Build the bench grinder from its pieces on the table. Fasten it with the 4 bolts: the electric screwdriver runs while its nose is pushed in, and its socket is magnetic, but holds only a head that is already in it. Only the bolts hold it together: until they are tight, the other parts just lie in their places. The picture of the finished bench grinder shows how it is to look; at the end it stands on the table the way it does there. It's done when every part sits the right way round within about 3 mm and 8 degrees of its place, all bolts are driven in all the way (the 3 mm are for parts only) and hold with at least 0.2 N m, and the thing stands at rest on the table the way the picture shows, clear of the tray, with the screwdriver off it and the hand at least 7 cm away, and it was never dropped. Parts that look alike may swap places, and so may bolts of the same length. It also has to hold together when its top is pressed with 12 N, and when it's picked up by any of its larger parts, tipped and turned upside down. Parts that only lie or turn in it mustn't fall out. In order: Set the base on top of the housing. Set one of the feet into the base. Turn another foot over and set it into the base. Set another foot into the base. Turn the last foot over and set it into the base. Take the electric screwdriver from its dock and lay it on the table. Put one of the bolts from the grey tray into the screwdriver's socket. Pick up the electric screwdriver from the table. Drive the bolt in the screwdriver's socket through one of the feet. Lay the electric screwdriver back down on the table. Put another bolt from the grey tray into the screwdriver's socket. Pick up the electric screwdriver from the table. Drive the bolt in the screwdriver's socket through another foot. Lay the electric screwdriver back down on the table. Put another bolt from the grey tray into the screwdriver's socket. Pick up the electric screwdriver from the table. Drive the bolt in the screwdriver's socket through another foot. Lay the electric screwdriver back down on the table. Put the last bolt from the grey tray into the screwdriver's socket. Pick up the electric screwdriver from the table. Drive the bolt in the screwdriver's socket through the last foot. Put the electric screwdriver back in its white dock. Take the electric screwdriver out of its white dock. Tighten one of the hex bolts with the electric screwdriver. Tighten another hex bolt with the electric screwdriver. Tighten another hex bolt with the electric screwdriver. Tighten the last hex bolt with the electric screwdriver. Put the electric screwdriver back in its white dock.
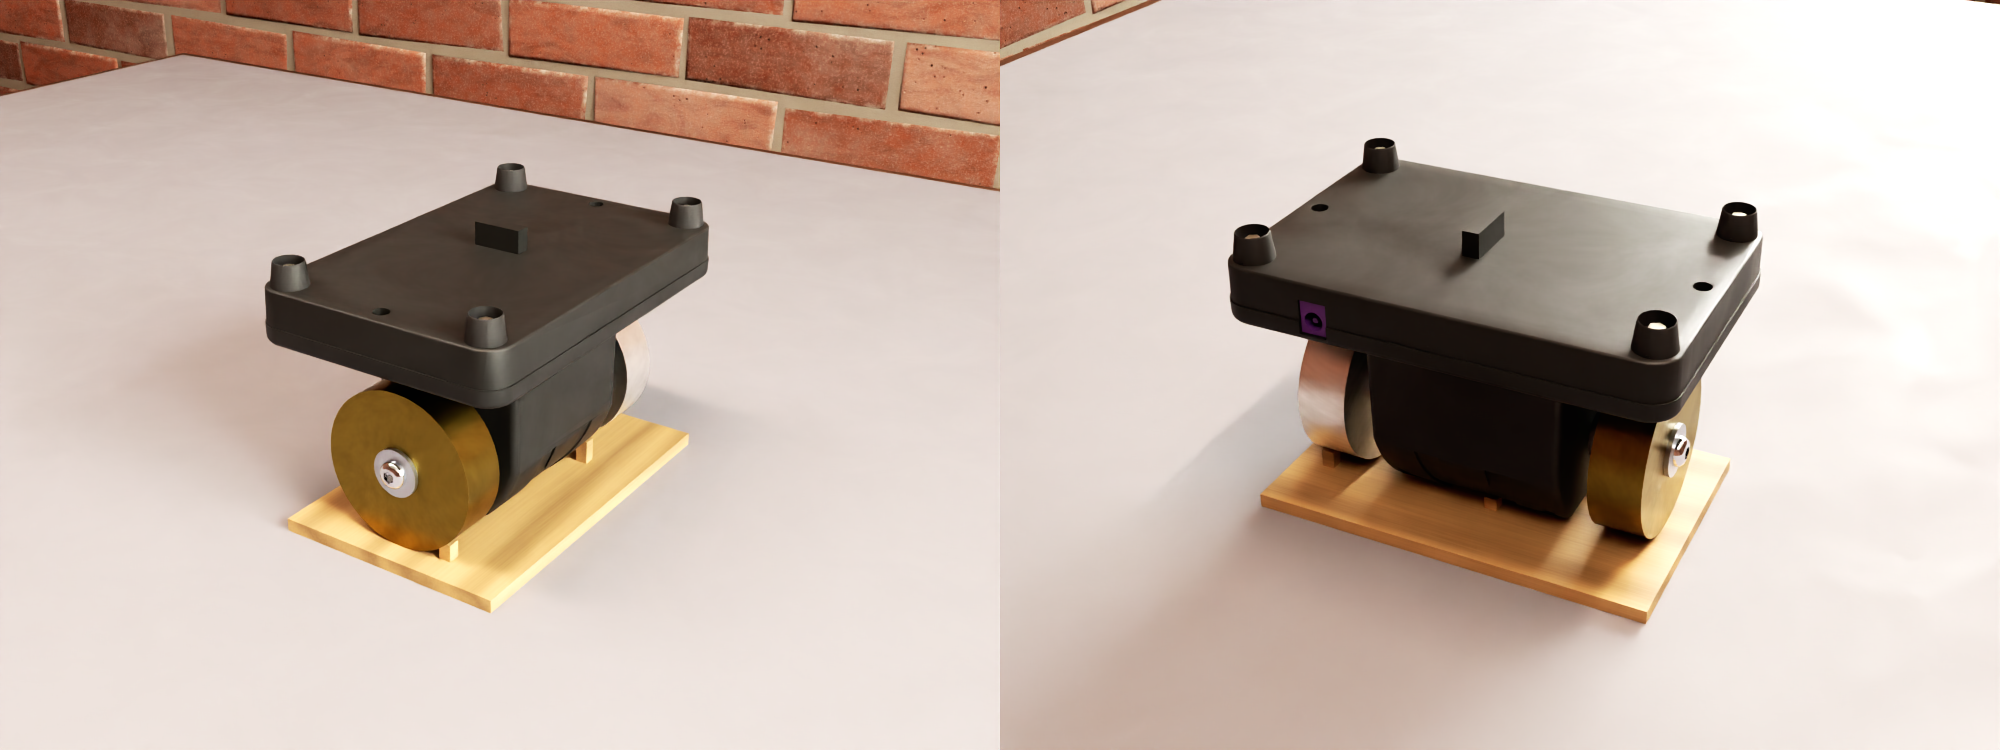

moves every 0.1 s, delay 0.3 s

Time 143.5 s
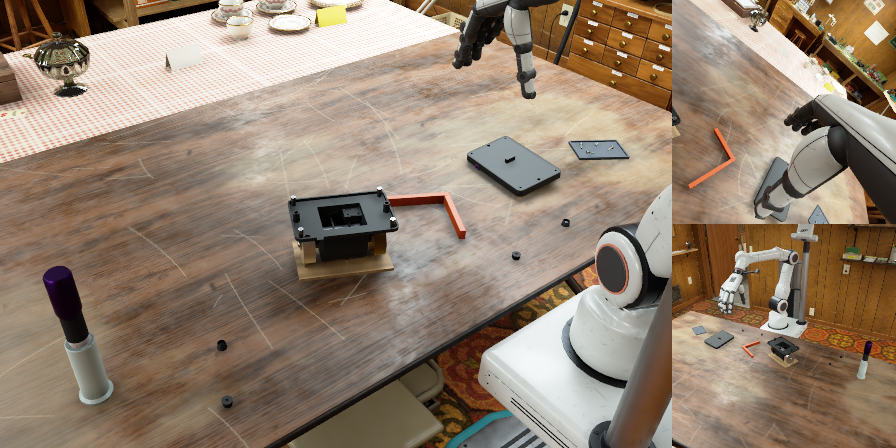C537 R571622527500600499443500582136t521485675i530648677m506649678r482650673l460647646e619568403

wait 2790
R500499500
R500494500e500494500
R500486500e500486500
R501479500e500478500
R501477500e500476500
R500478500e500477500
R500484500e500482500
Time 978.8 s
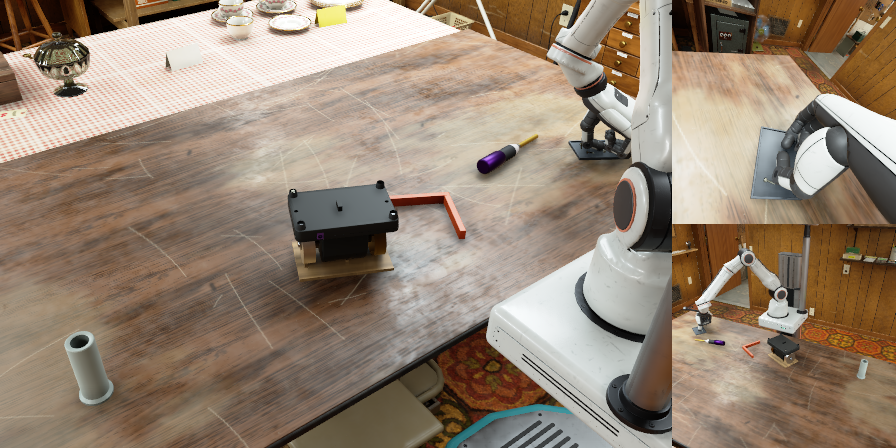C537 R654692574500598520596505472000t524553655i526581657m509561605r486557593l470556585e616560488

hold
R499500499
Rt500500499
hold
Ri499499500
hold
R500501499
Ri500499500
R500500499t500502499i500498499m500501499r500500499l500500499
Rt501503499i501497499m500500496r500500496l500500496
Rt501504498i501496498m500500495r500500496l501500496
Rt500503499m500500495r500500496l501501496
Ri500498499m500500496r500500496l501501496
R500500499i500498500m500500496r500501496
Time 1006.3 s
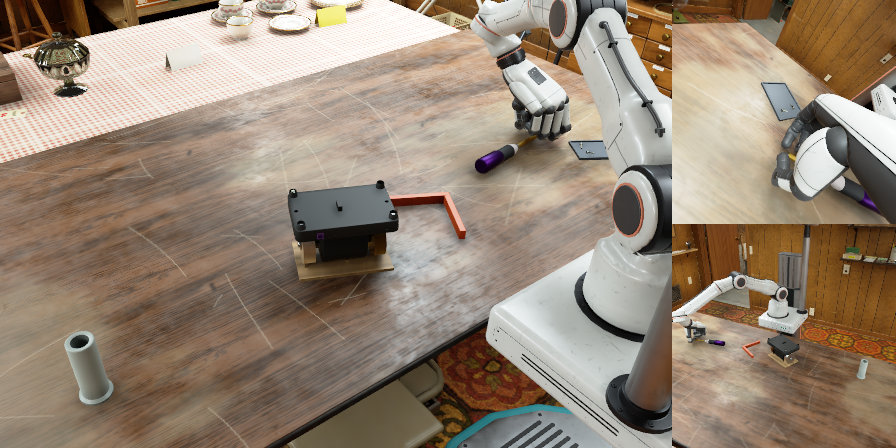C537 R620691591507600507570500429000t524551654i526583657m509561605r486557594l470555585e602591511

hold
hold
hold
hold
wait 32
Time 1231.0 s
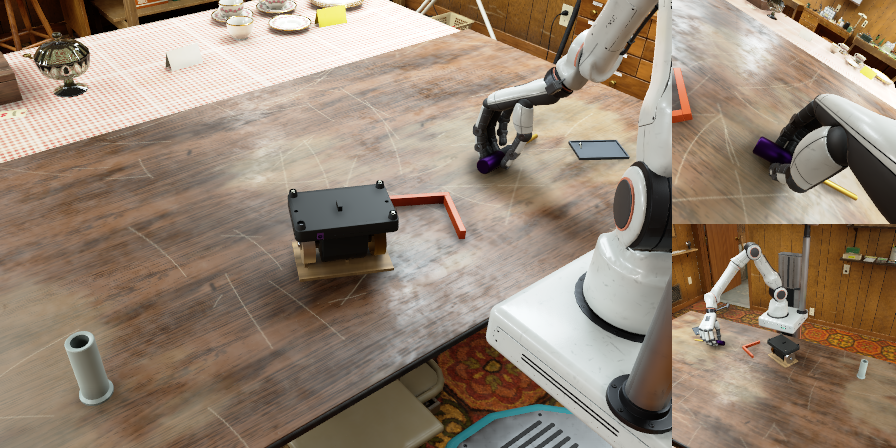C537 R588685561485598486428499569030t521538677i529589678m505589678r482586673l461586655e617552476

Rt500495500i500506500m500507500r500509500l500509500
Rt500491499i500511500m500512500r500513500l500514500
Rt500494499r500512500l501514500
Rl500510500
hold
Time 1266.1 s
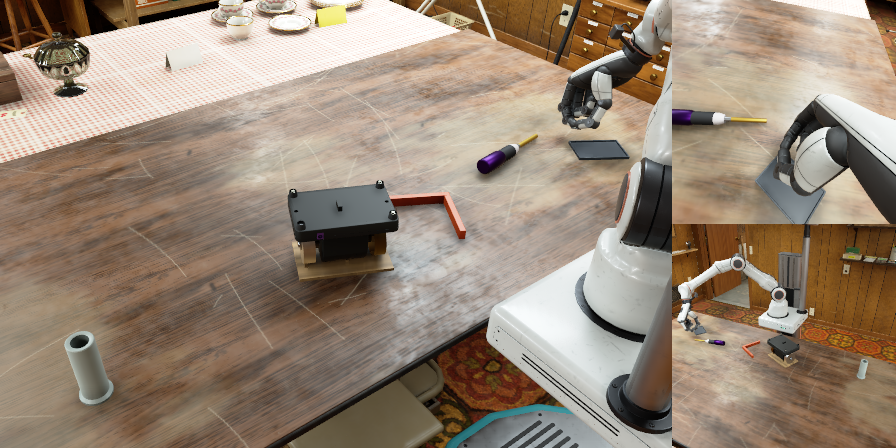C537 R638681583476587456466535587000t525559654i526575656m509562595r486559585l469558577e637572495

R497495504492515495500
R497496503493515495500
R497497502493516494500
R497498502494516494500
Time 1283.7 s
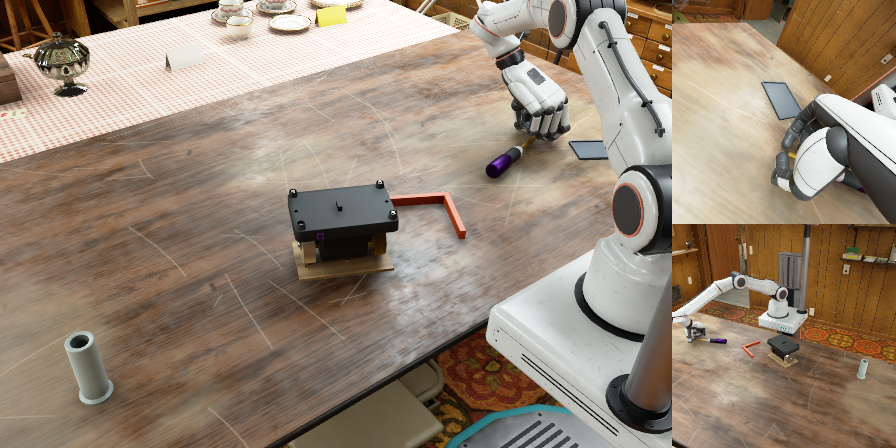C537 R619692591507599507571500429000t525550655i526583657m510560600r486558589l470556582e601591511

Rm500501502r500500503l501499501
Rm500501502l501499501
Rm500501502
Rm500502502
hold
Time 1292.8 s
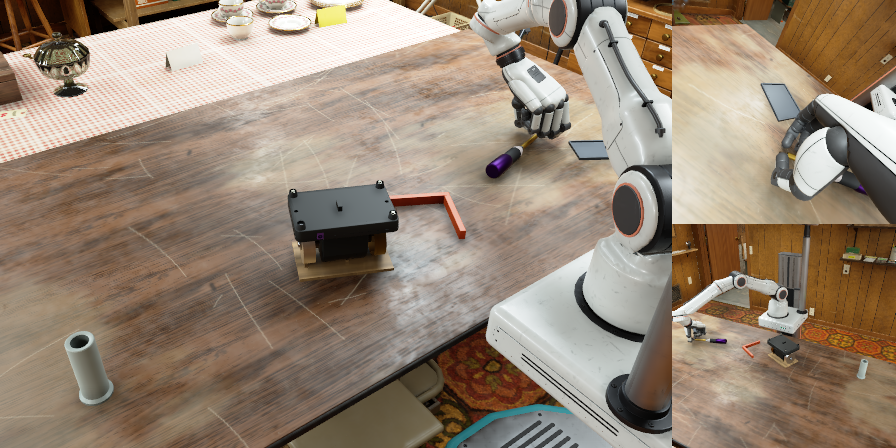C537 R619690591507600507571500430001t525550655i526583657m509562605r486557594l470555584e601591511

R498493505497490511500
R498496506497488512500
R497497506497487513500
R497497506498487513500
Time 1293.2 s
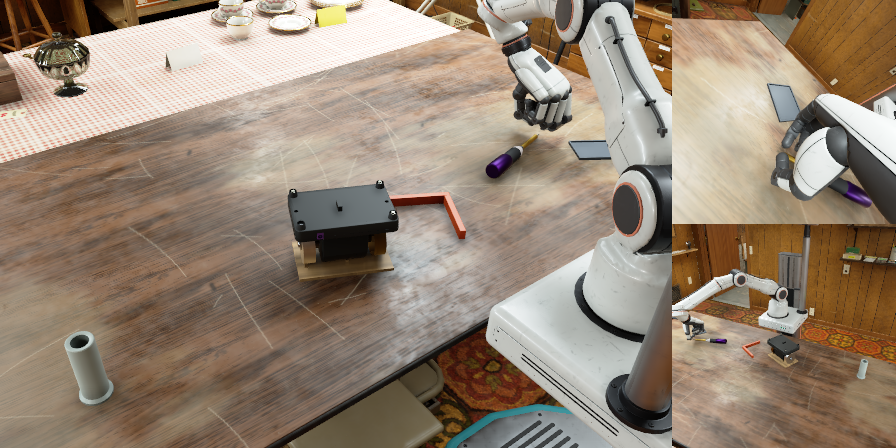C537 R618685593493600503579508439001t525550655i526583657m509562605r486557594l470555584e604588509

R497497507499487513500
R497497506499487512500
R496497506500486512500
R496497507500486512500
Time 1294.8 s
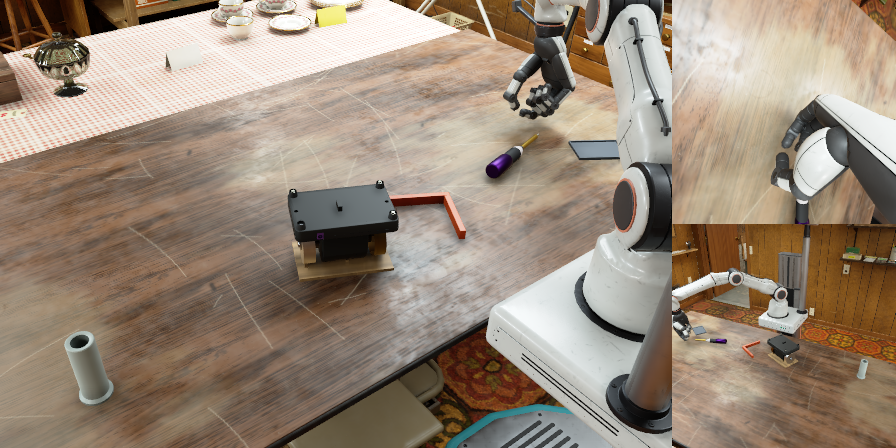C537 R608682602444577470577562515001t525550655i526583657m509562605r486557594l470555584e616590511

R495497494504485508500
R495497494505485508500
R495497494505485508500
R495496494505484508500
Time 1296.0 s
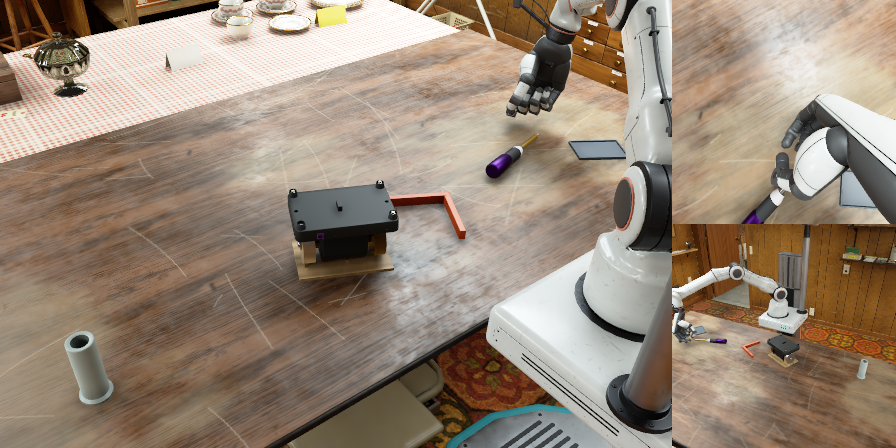C537 R602678595453569444516569571001t525550655i526583657m509562605r486557594l470555584e621582506

R493496492509485506500
R493495491510486505500
R494495490510486505500
R495495487510485505500
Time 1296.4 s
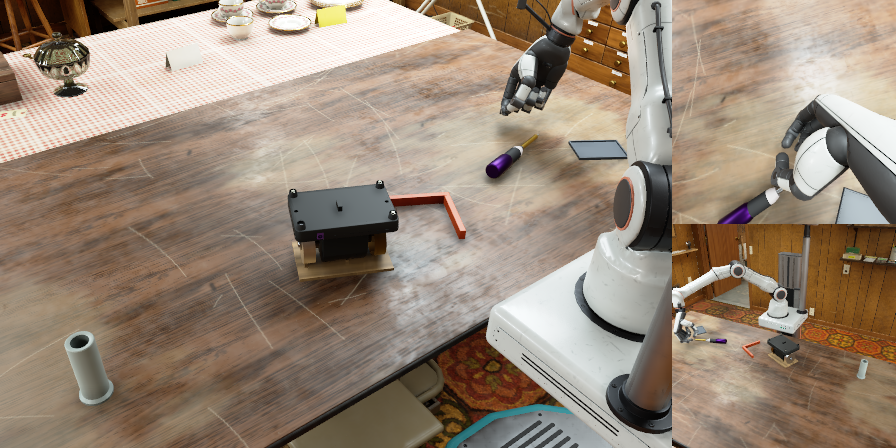C537 R600677592459572443495561579001t525550655i526583657m509562605r486557594l470555584e621579504

R495496483509486505500
R494495479510486504500
R495495477510486504500
R495494475510486504500
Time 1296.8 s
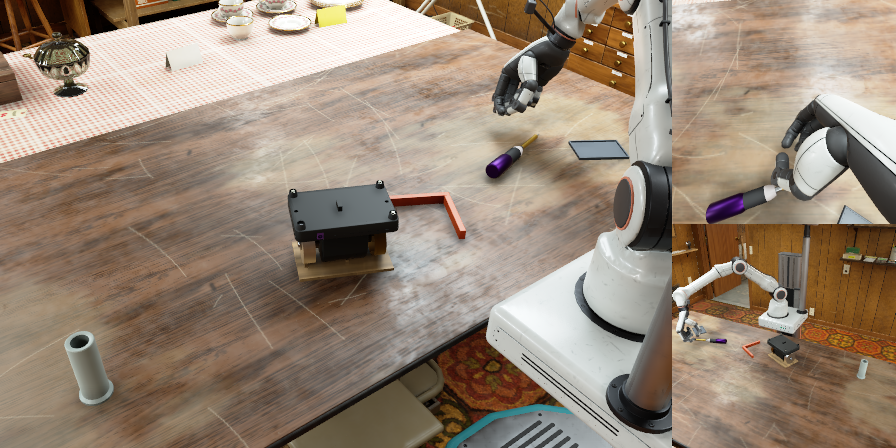C537 R597676587468578447469545584001t525550655i526583657m509562605r486557594l470555584e621572499

R495495474511486503500
R495494473511486503500
R495494473511487503500
R495495473512488502500
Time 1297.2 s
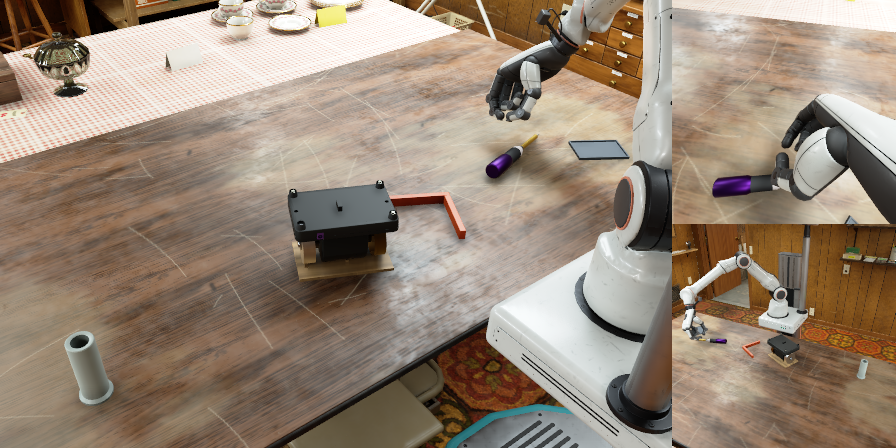C537 R595675578474584453452531582001t525550655i526583657m509562605r486557594l470555584e621565493

R494495472513487501500
R494495472513487500500
R495496475511489500500
R496496479509491500500
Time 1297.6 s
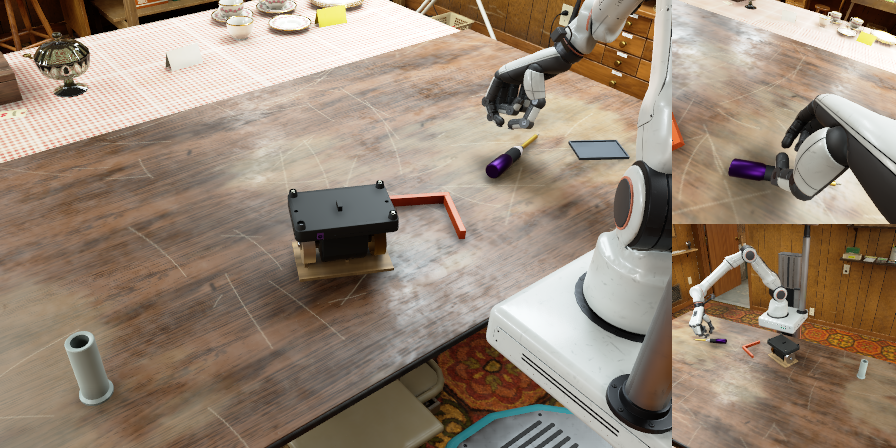C537 R593673567480592466435513575001t525550655i526583657m509562605r486557594l470555584e620556483

R498497485507493500500
R498498489504496500500
R499499494502498500500
hold
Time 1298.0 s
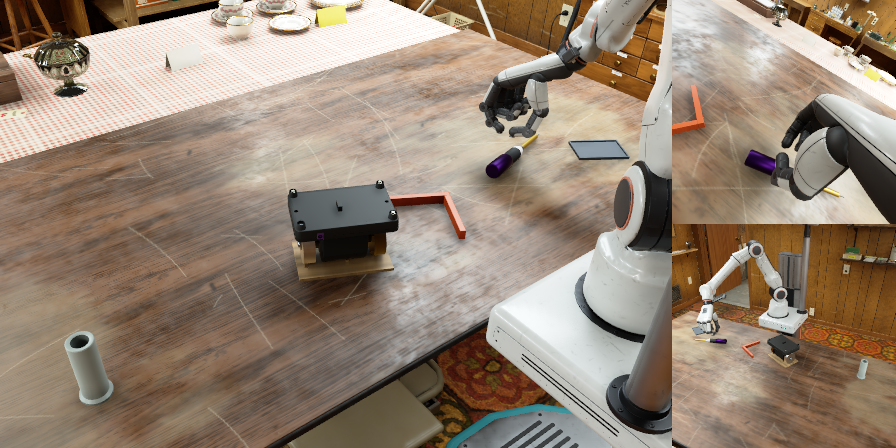C537 R591672558485597481423501564001t525550655i526583657m509562605r486557594l470555584e618549470

hold
hold
hold
R500499499
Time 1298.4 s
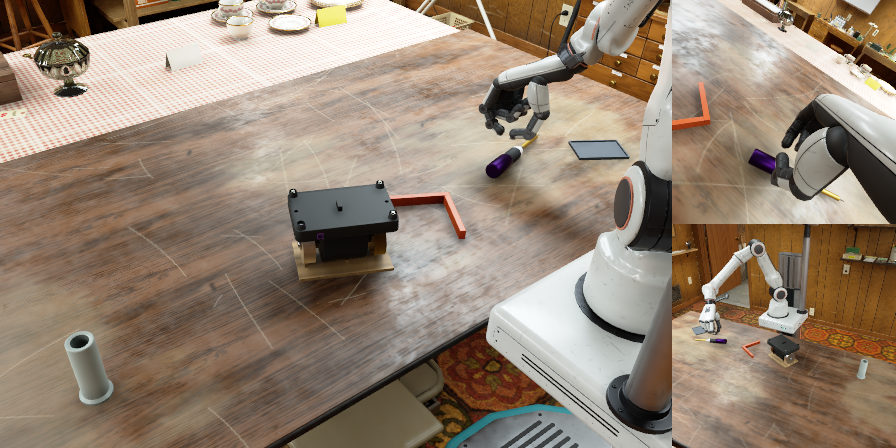C537 R591672557486598483422500563001t525550655i526583657m509562605r486557594l470555584e618548469

hold
Rt499499501i499502503m500500501
Rt500490509i498515514m499498513r500500504l500499502
Rt499467522i499538522m497516546r499501534l502497520
Rt498449520i500553515m496558566r496537571l499513554
Rt498452509i503541504m497576552r492582569l491557565
Rt498470499i506519499m500558521r498579537l489590536
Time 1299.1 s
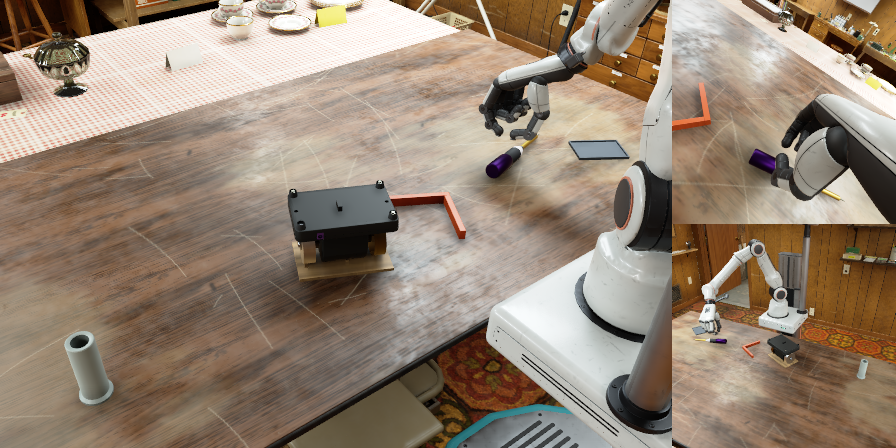C537 R591672556486597483422500563013t525543662i524595668m508560616r486557598l470554587e618548469

Rt499485497i505509498m501528501r501551505l489573503
Rt499494498m501516499r503521497l499531492
Rm500510500l501510495
hold
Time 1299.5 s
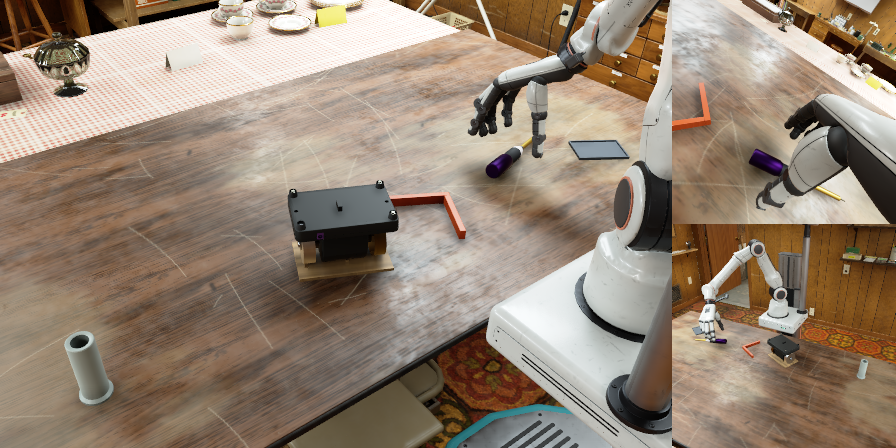C537 R591672556486597483422500563127t522490677i527644678m505633679r480629675l462611656e618548469

hold
hold
hold
hold
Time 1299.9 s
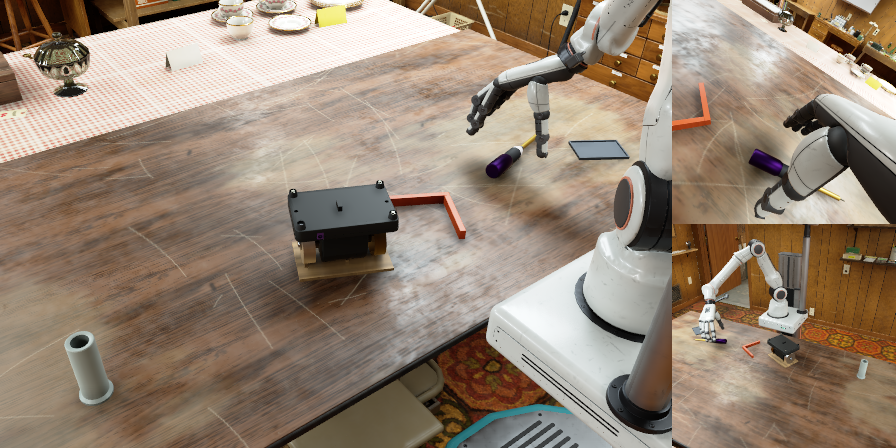C537 R591672556486597483422500563136t521485675i529644678m506649678r483650672l460646646e618548469

hold
hold
hold
hold
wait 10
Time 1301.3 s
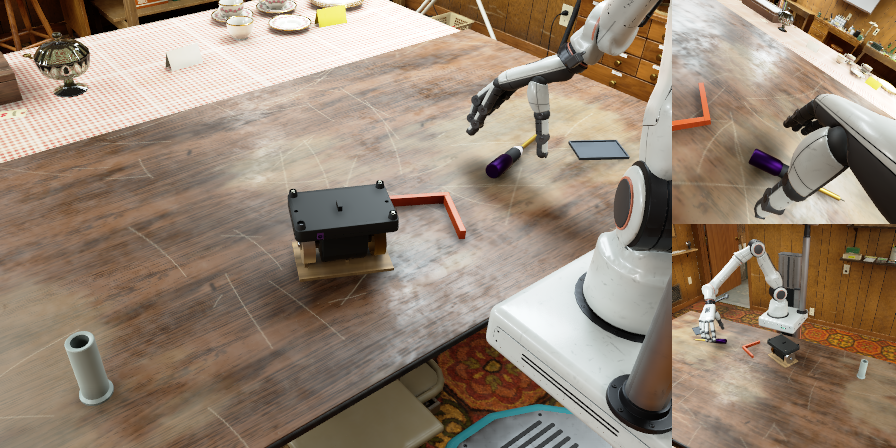C537 R591672556486597483422500563136t521485675i529644678m506649678r483650672l460647646e618548469

hold
hold
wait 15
R500500499t500509502i500499500m500496500r500495500l500497501
R501502499t500515502i500494500m500491500r500490500l500493504
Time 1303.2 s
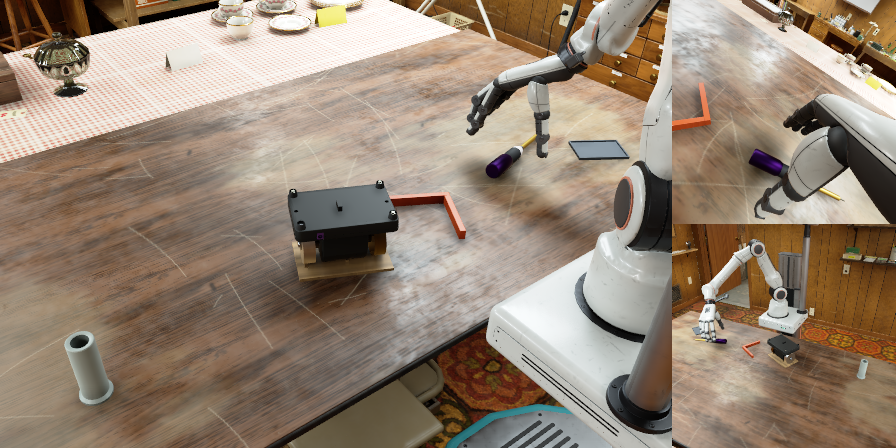C537 R591672556486597483422500563136t521485675i529644678m506649678r483650672l460647646e618548469

R501505499t500515501i500493499m500488500r500487500l500493504
R501509499t500510500i501495499m500488500r500487500
R500511499t500509499i501493499m500488500r500487500l501494503
R500512499t500511500i500489500m500488500r500487500l500491504
R501511499500499499500t500512500i500489500m500488500r500487500l500491504
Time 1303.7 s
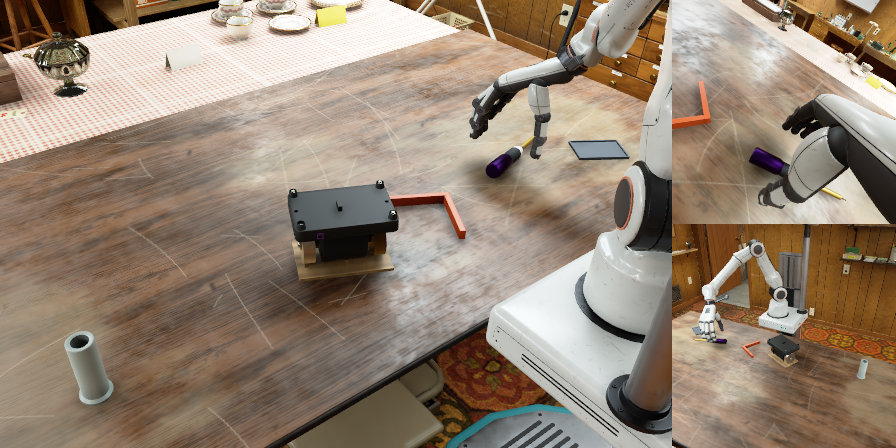C537 R591673556486597483422500563115t522500677i529635679m506638678r483637672l460640650e618548470

R501510499t500512500i500489500m500488500r500487500l500491503
R500510499501500500500t500509500i500489500m500488500r500488500l501489501
R500510499t500508500i500489500m500489500r500495500l500488500
R500509499t500502500i500495500m500495500r499496500l500489500
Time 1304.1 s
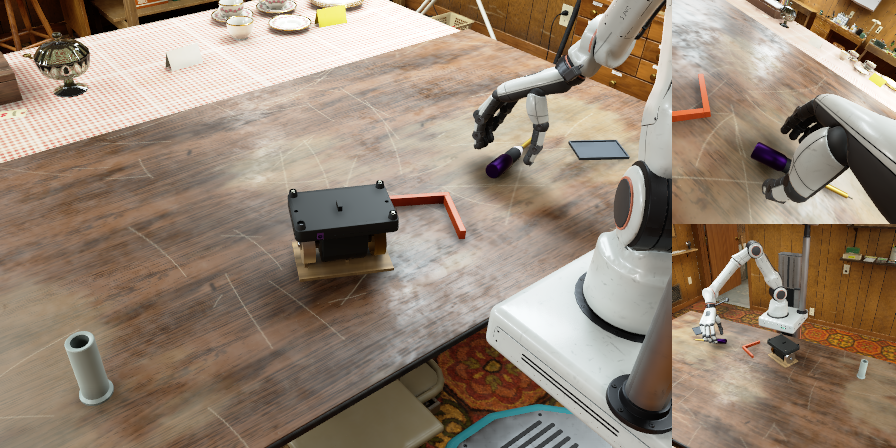C537 R592679556487598482422501562084t522516677i530622678m506620678r483618672l461628655e619550473

R500508499t500502500i500495500m500497500l500495500
R500507499t500499500i500498500r500498500l500497500
R500505499t500508499i500494499m500497499
R500502500t501518498i500490499m500495499
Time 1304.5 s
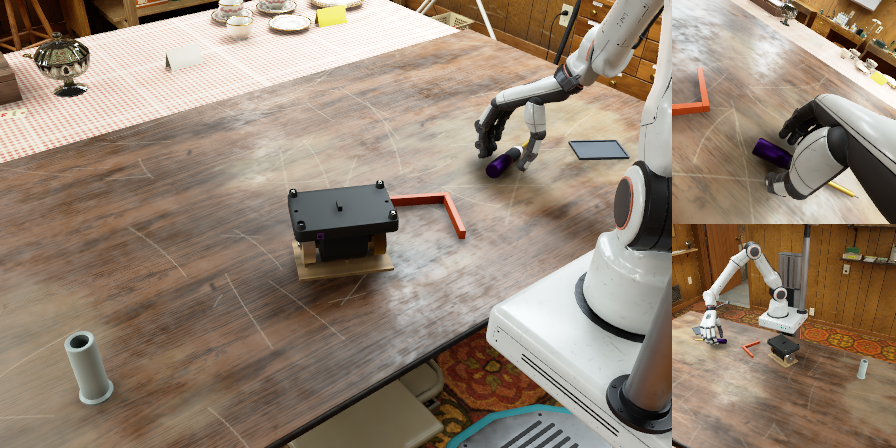C537 R592683556486598483422500562068t522522677i530612678m506610678r482611672l461614655e619551475

R500500500t499500500i500501500m500501500
Rt499493501i500504501m500502501
Rt499499501i500497501m500497501r500496500l500496500
Rt500504500i500495500r500495500l500494500
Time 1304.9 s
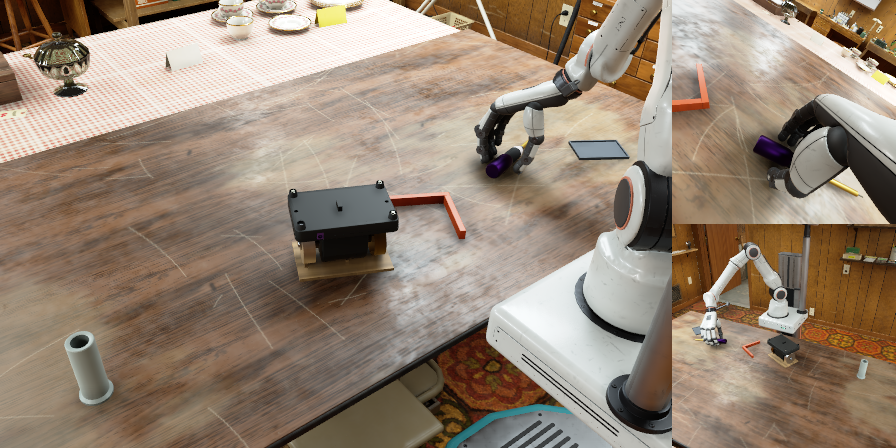C537 R592685556486598483422500562050t522534676i530603678m506606677r482610672l461613655e619552477

Rt500505500i500493500m500495500l500494500
Rt500504500i500493500m500495500r500495500l500494500
Rt500504500m500495500l500495500
Rt500504500i500493500m500495500r500496500l500495500
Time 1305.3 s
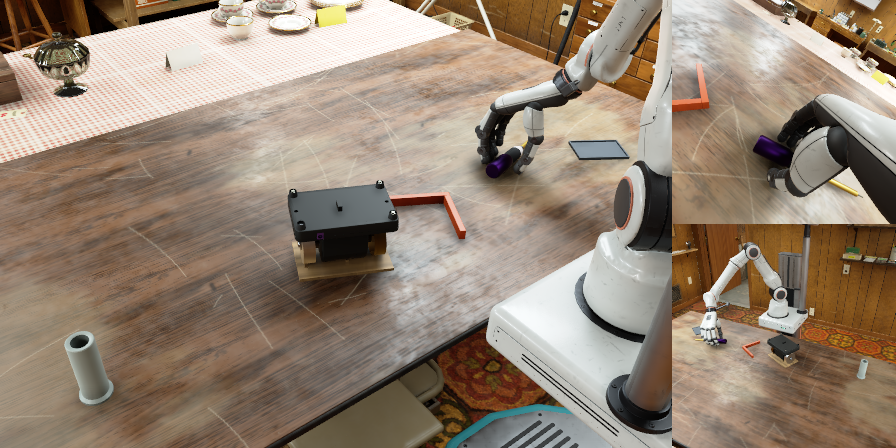C537 R592685556486598483422500562052t521530677i530603678m506604678r482606672l461608655e619552477

Rt500504500i500493500m500495500r500496500l500495500
Rt500504500i500493500m500495500r500496500l500495500
Rt500505500i500493500m500495500r500496500l500495500
Rt500500499i500493500m500495500r500496500l500495500
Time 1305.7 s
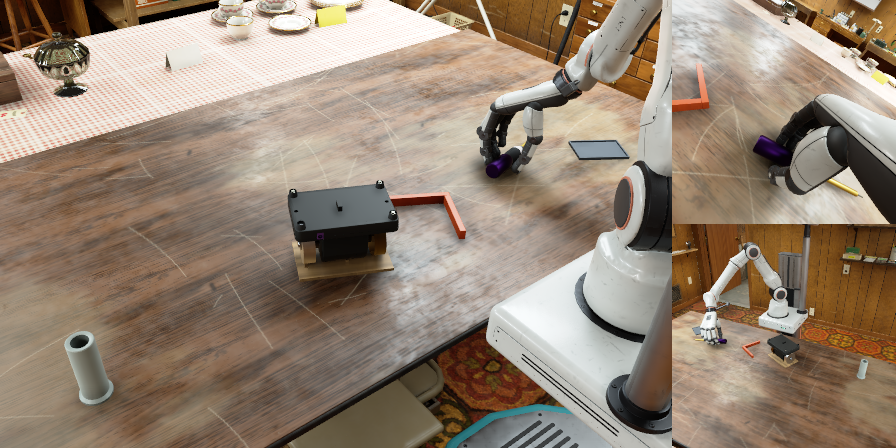C537 R592685556486598483422500562038t521535677i530593679m506597678r482600672l461600655e619552477

Rt500499500i500498499m500495500r500496500l500495500
Rm500495500r500496500l501495500
Rm500495500r500496500l501495500
Rm500494500r500496500l500495500
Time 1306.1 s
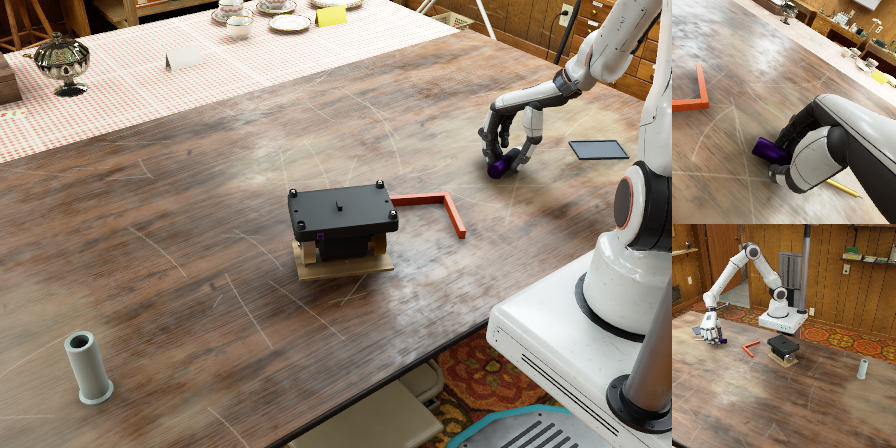C537 R591685556486598483422500562033t521535677i530588679m506590678r483595672l460594655e619552477

R501498499t500506499i500498499m500499499r500494500l500495500
R501495499t502520496i499491498m500497498r500492500
R500492499t503533491i499485495m500493496
R500491499t504537487i499481493m500489495r500495498
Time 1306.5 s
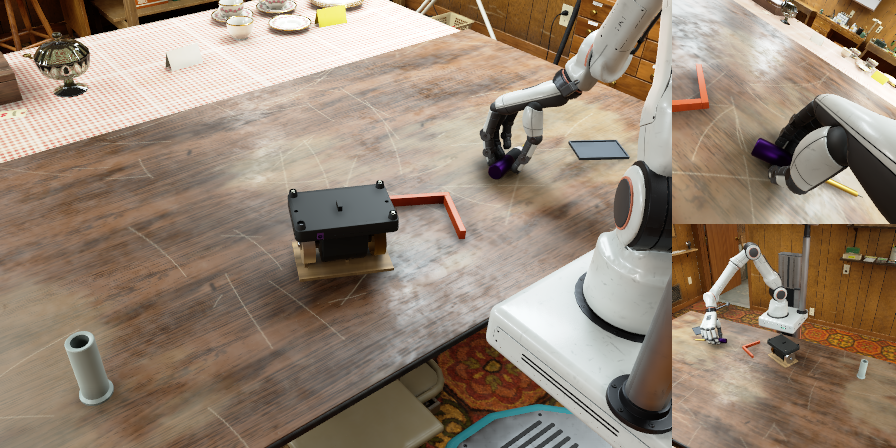C537 R592685556486598483422500562031t521535677i530588678m506587679r483589672l461587655e619552477

R500491499t503535488i499480493r500494498
Rt502536488i499477492m501487495l500498500
R500497500r501495498
hold
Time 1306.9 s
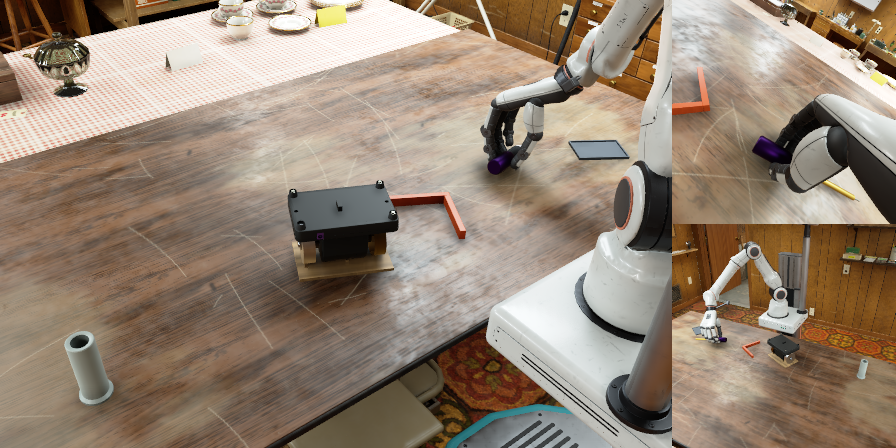C537 R592682556486598483422500562027t523540676i529589678m505588678r482585673l461585655e619551475

hold
R500498499r500496499
hold
Rt501537487
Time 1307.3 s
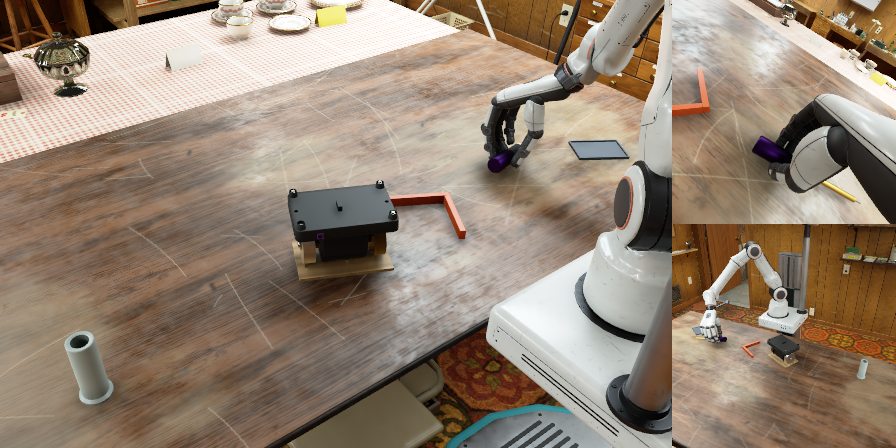C537 R592682556486598483422500562027t522539677i529588678m506587678r482585672l461583655e619551475

Rr501495498
hold
hold
Rt500536488
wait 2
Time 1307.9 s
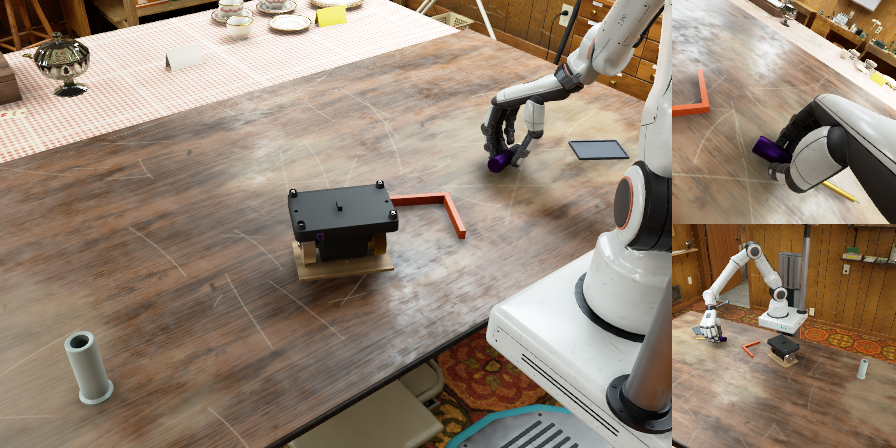C537 R592682556486598483422500562027t522539677i529588678m506587678r482585673l461583655e619551475

Ri499478493
hold
hold
hold
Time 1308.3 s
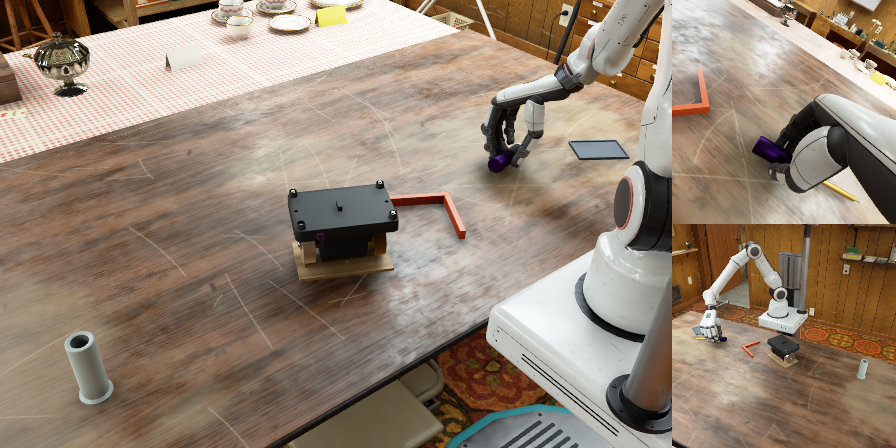C537 R592682556486598483422500562027t522538677i529588678m506587678r482585673l461583655e619551475

Rt500537487
hold
Ri500478492
hold
Rt499536487
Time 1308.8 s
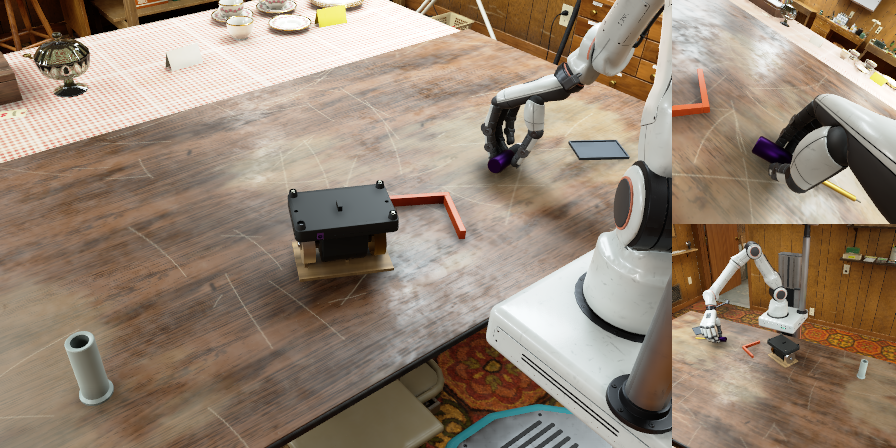C537 R592682556486598483422500562027t522539677i529588679m506587678r482585673l461583655e619551475

hold
hold
Ri498480493
hold
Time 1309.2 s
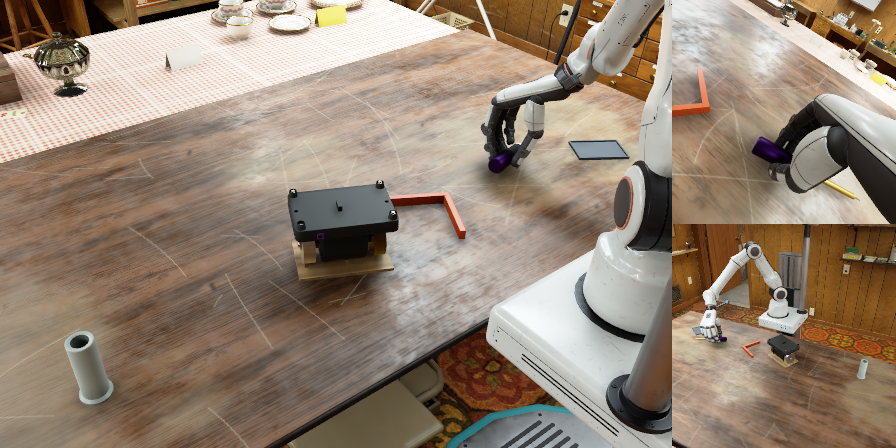C537 R592682556486598483422500562027t521538677i530587678m506587678r482585673l461583655e619551475

Rt500537488
Ri499479493
hold
hold
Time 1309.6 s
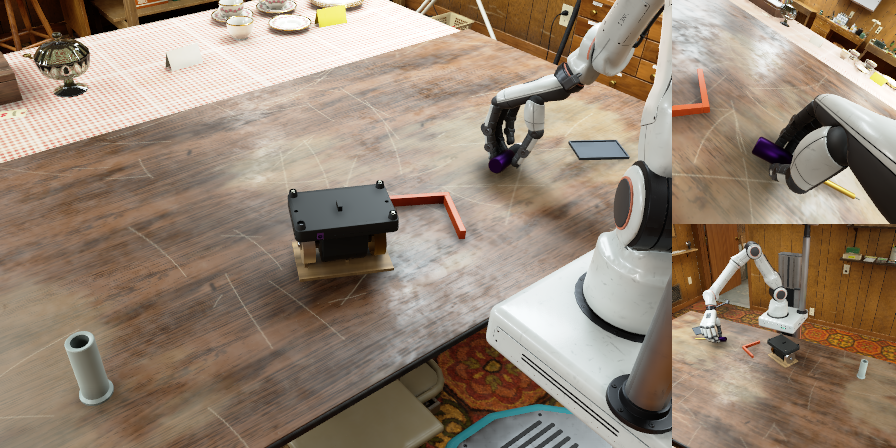C537 R592682556486598483422500562027t521538677i529587678m506587678r482585673l461583655e619551475

hold
hold
hold
hold
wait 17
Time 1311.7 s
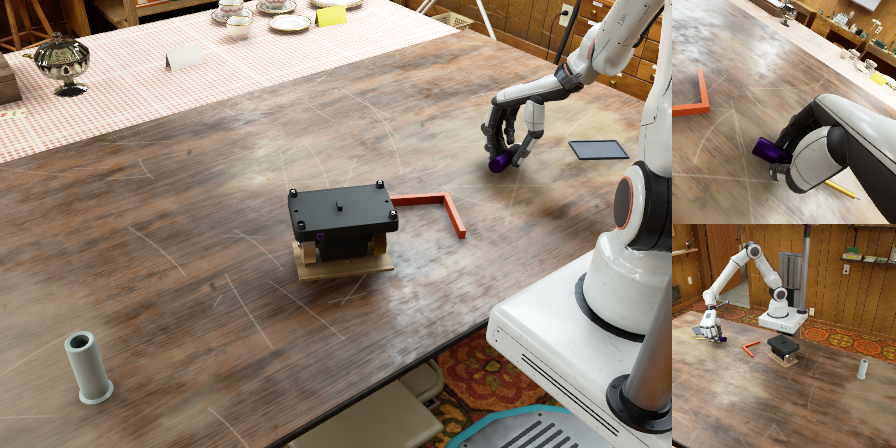C537 R592682556486598483422500562027t521538677i529587678m506587678r482585673l461583655e619551475

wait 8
Rt499536488
hold
hold
hold
hold
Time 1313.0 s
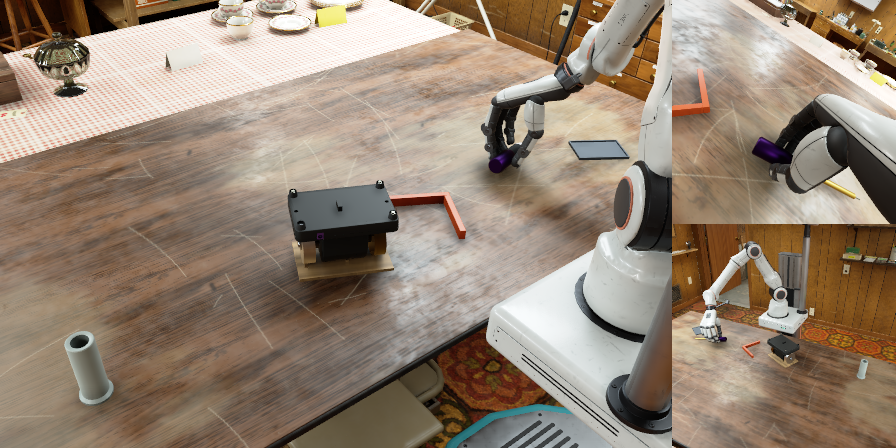C537 R592682556486598483422500562027t521538677i529587678m506587678r482585673l461583655e619551475

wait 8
Rr500494497
Rt500536488
hold
Rr501495498
